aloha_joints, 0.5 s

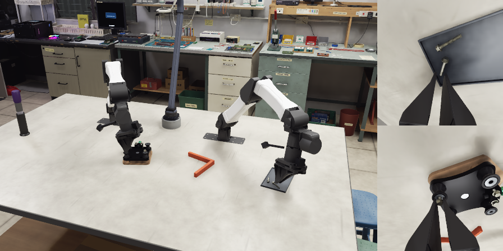R joints 35 38 66 69 75 -62, 419 -37 65, -5 28 -96, -99 -15 1, 11. L joints -47 44 65 62 75 2, 400 595 32, 29 -6 -96, -70 66 -26, 13. Camera 1578 656 777, -86 -30 -41, -33 94 -1
[-0.814, 0.764, 1.130, 1.089, 1.313, 0.042, 0.17, 0.617, 0.659, 1.151, 1.205, 1.310, -1.088, 0.14]

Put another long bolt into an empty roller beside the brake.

[-0.807, 0.775, 1.164, 1.047, 1.314, 0.051, 0.17, 0.617, 0.659, 1.151, 1.205, 1.310, -1.088, 0.09]
